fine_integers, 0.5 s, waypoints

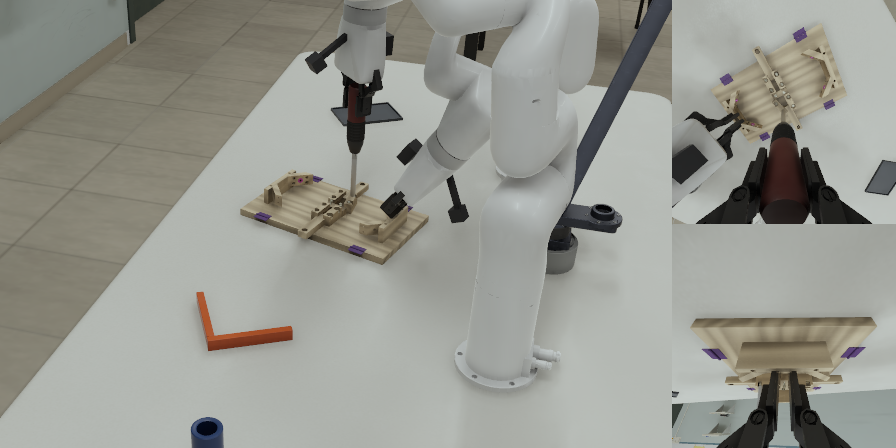R 280 10 75, 53 -15 -83, 29 96 1, 11. L 376 -60 237, 3 0 -100, 70 -71 2, 34. Camera 65 1464 896, 19 -84 -51, -97 -24 4
27972,1021,7492,3840,25292,-991,1095,37611,-5955,23650,28960,11920,439,3369

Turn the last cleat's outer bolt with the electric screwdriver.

27863,642,6697,3828,25351,-1037,1118,37500,-5687,22483,28984,11937,387,0
